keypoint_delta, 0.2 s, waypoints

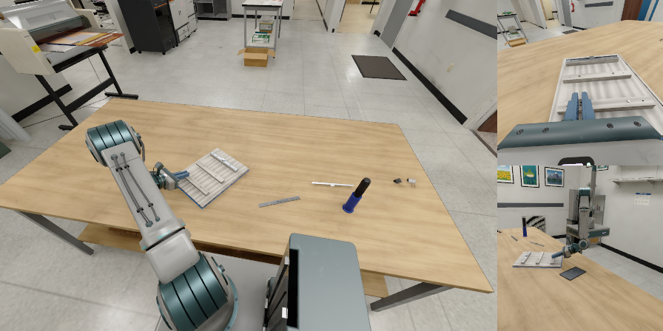R -303 727 629, 61 41 68, 74 -1 -67, 6. Base. Head -80 47. Camera 785, 0 73 68, 100 0 0

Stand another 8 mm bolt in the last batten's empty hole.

R500503500504500497495500505 B500500500
